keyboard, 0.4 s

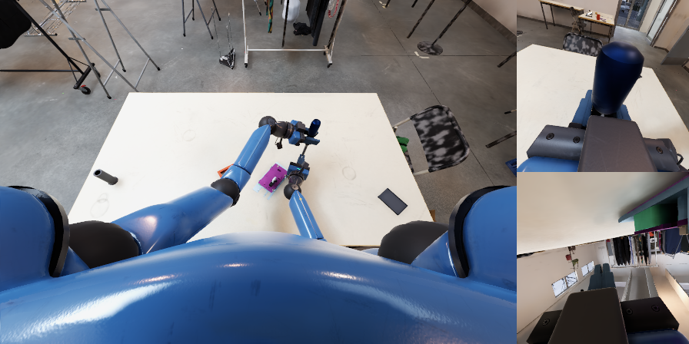R 220 752 459, 33 25 91, -94 0 34, 3. L 247 605 471, 94 34 0, 0 -1 -100, 35. Base. Head 0 63. Camera 821, 0 89 45, 100 0 0

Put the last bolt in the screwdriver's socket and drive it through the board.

L> a1 s2 x35
